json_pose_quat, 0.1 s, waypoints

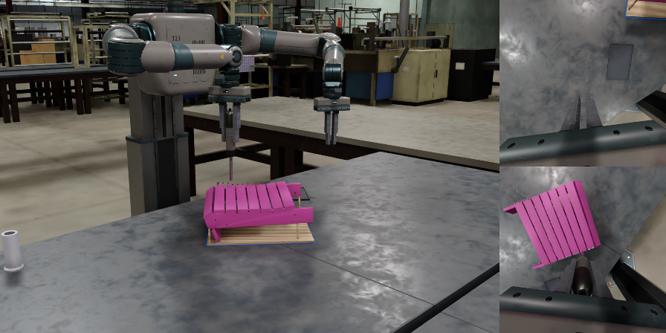R 483 -102 257, 0 0 -100, -92 -38 0, 30. L 505 379 181, 0 -1 -100, -48 -88 0, 12. Base. Camera 1765 -1172 582, -72 65 -24, 67 74 -1
{"right": {"position": [0.483, -0.102, 0.257], "rotation": [0.000, 0.831, -0.556, 0.001], "gripper": 0.030}, "left": {"position": [0.505, 0.379, 0.181], "rotation": [0.002, 0.969, -0.246, 0.000], "gripper": 0.012}, "base": [0.000, 0.000, 0.000]}

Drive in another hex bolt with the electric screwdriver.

{"right": {"position": [0.479, -0.108, 0.259], "rotation": [-0.001, 0.833, -0.553, 0.000], "gripper": 0.000}, "left": {"position": [0.505, 0.379, 0.180], "rotation": [-0.001, 0.970, -0.242, 0.001]}}
